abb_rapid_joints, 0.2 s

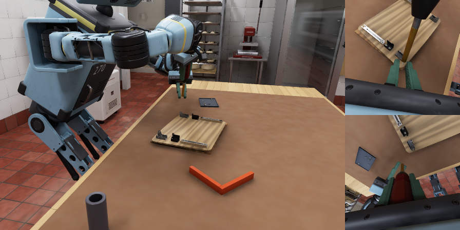R joints 121 25 -81 97 107 -80 97, 481 -6 208, -14 40 -91, -46 -84 -30, 30. L joints 75 40 -53 123 66 -66 -3, 461 53 101, 24 -66 -72, -94 -33 -1, 15. Torso joints 365. Base. Camera 662 -1072 426, -20 92 -35, 98 22 2
T_ROB_R: MoveAbsJ [121.0,25.2,-80.9,96.7,107.2,-79.5,97.2], vmax, fine, tool0;
T_ROB_R: g_MoveTo 30.5;
T_ROB_L: MoveAbsJ [74.8,40.4,-53.3,123.4,65.7,-65.8,-3.5], vmax, fine, tool0;
T_ROB_L: g_MoveTo 14.6;
Set_torso [365.1];
Set_base [0.0,0.0,0.0];

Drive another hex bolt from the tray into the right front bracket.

T_ROB_R: MoveAbsJ [121.2,25.4,-80.8,96.9,107.4,-79.6,97.3], vmax, fine, tool0;
T_ROB_R: g_MoveTo 0.3;
T_ROB_L: MoveAbsJ [74.8,40.5,-53.3,123.4,65.7,-65.8,-3.4], vmax, fine, tool0;
Set_base [0.0,-0.1,0.0];
